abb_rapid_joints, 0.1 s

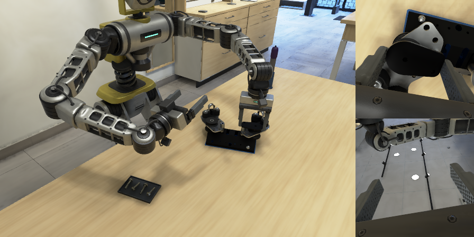R joints 55 60 -68 83 3 74 66, 459 -188 262, 0 97 25, -99 3 -14, 96. L joints 89 4 -101 47 -83 81 -25, 573 48 93, 0 0 -100, -92 -39 0, 76. Torso joints 363. Base. Camera 919 -796 638, -55 66 -51, 77 64 0
T_ROB_R: MoveAbsJ [55.5,60.1,-68.3,82.6,3.5,73.6,65.6], vmax, fine, tool0;
T_ROB_R: g_MoveTo 96.3;
T_ROB_L: MoveAbsJ [88.6,4.3,-101.2,46.6,-83.0,80.9,-25.0], vmax, fine, tool0;
T_ROB_L: g_MoveTo 76.2;
Set_torso [363.0];
Set_base [0.0,0.0,0.0];

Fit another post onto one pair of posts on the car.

T_ROB_L: MoveAbsJ [88.6,4.4,-101.2,46.9,-83.1,80.8,-24.8], vmax, fine, tool0;
T_ROB_L: g_MoveTo 66.1;
